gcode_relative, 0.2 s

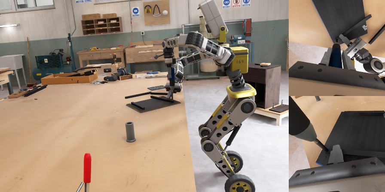R 417 140 38, 36 74 -57, 90 -44 0, 0. L 397 166 198, -1 -1 -100, -1 -100 1, 34. Base. Camera 317 1846 521, 15 -95 -26, -99 -13 -8

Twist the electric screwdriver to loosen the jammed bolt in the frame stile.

T2 G91 G1 X0.0 Y0.0 Z0.0 A0.3 B0.1 C22.7 S0.0
